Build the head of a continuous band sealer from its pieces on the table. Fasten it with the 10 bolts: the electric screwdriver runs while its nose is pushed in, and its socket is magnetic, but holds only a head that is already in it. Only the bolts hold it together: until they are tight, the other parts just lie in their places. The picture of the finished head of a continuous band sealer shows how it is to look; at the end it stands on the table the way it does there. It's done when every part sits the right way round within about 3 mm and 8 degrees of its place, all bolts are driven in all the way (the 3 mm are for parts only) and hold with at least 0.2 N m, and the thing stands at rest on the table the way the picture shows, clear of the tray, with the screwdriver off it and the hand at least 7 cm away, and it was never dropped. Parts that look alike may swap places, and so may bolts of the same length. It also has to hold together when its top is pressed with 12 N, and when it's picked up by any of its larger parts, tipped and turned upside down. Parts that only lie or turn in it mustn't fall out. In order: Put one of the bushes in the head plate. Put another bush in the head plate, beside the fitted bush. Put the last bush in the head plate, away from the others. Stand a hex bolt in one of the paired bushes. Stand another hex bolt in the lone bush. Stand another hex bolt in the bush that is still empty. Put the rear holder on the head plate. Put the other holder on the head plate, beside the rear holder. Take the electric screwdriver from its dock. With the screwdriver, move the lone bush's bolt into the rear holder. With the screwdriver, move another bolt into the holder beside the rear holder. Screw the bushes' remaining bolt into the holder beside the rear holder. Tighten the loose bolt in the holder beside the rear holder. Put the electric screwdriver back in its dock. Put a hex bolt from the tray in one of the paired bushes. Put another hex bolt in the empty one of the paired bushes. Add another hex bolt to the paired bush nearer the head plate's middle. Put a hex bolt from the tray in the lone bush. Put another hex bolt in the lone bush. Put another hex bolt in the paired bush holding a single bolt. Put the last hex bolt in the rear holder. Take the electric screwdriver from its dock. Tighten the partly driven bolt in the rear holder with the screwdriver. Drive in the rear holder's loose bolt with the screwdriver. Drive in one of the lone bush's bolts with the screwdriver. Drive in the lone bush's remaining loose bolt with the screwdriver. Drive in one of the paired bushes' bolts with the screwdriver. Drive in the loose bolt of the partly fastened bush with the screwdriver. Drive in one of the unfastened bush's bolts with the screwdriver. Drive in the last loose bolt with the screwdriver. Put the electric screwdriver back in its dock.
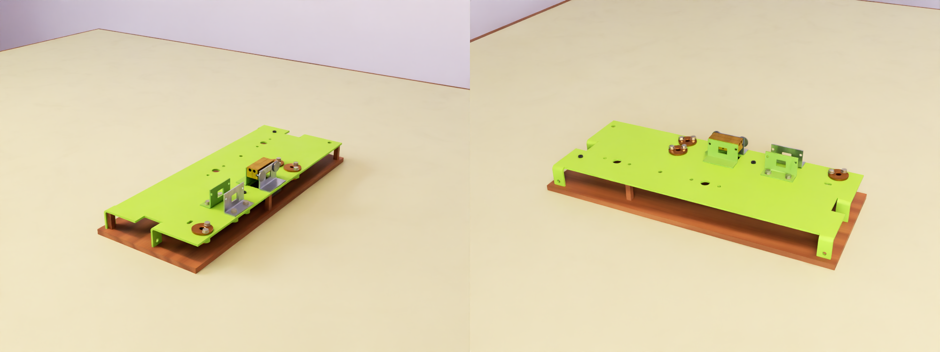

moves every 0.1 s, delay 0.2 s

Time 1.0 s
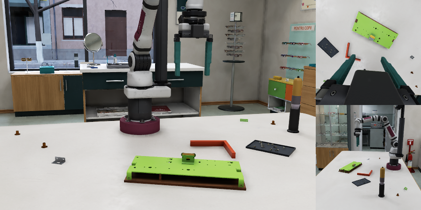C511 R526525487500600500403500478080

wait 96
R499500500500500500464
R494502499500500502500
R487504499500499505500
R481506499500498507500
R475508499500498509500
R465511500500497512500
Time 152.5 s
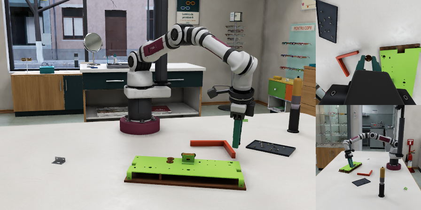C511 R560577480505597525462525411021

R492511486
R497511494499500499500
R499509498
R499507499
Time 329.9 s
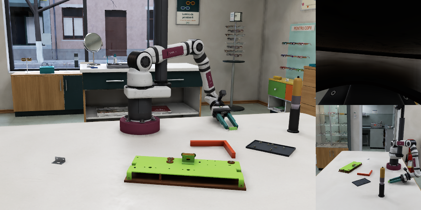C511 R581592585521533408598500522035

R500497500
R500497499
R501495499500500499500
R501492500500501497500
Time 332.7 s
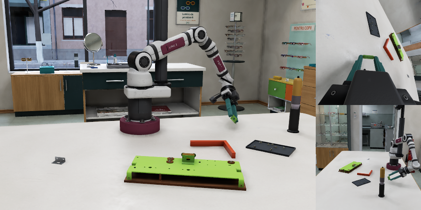C511 R582582584497555417428441464035

R501498500502521474500
R501498500502521475500
R501499500502521475500
R501503500501519478500
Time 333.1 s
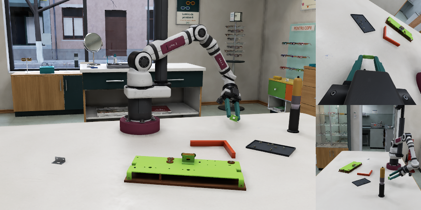C511 R582581584493560420404474489035

R500509500501515484500
R500514500500510490500
R500516500500505495500
R500516500
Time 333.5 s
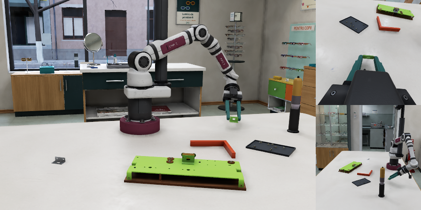C511 R582585584490562422401498511035

R500513500501500499500
R501510500
R500507500
R500505500
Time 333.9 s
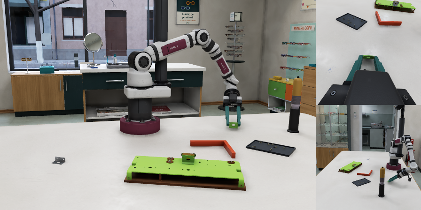C511 R583590584490563423401500512035

R500504501
R500503501
R500503500
R500503500
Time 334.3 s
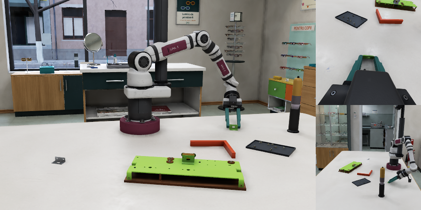C511 R583592584490562423401500512035

hold
hold
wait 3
R500503500501500500514
R500503500501500500512
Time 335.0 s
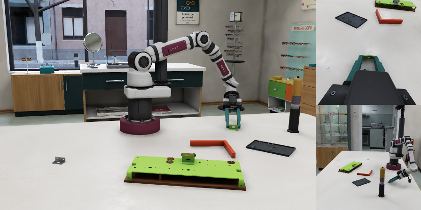C511 R583592585491562422401500512035

hold
hold
hold
hold
hold
